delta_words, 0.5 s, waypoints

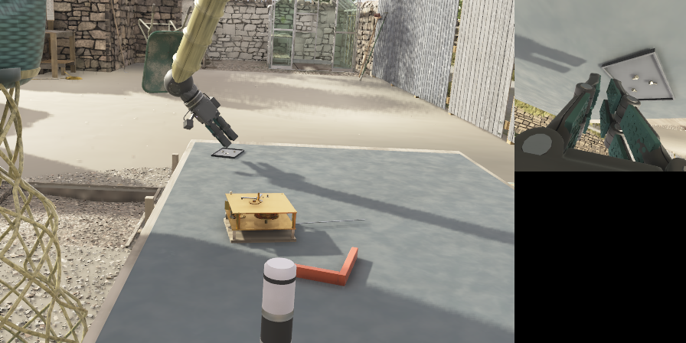R -76 361 1743, 64 74 19, -39 10 91, 12. Camera 428, 1 26 97, 100 -5 0

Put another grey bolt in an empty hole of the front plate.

R left 2 down 8 away 44 tipaway 7 cw 4 tipright 2
